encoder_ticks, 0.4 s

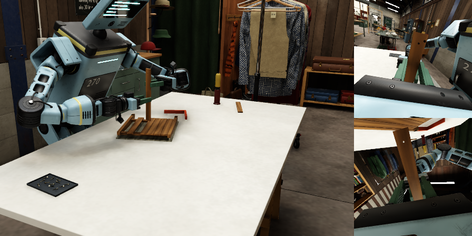R joints 63 61 -59 129 -26 9 85, 430 -78 948, 35 94 1, -94 35 2, 42. L joints 87 29 -63 98 143 -52 108, 440 -51 1013, -34 -94 0, -94 34 2, 29. Torso joints 376. Base. Camera 1225 -1442 1328, -40 87 -29, 91 42 2
2768,2737,1378,3512,1758,2150,3015,42,3042,2379,1332,3165,3678,1457,3271,29,376,0,0,2048

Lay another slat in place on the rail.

2793,2723,1352,3508,1750,2134,3023,42,3042,2379,1333,3165,3678,1457,3271,0,376,0,0,2048
